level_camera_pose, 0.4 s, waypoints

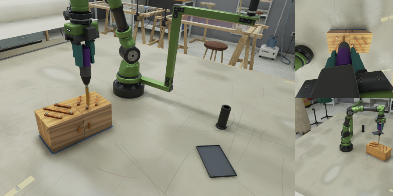R -188 279 694, 1 100 -1, -59 0 -81, 37. Camera 1348, 3 51 86, 100 -6 0
R453570423501600499441500419037

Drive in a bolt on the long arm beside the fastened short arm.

R452570425501600499441500419027
